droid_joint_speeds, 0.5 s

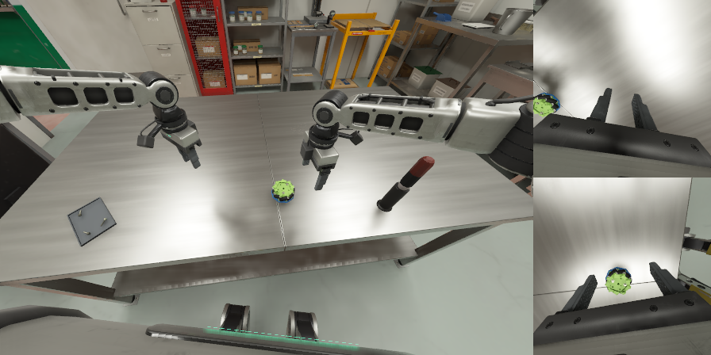R joints 86 26 -100 85 87 -79 133, 483 -99 121, 0 -1 -100, -95 -30 1, 92. L joints 99 49 -113 93 96 -73 8, 479 267 148, 0 -1 -100, 55 84 0, 36. Torso joints 418. Base. Head 5 50. Camera 117 7 527, 64 6 -77, 9 -100 0

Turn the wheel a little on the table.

[-0.16, -0.50, -0.09, -0.48, -0.02, 0.15, 0.47, 0.16, 0.08, 0.00, -0.07, 0.00, 0.06, 0.01, -0.03, 0.69, -0.013, 0.000, 0.000, 0.000, 0.00, 0.00]
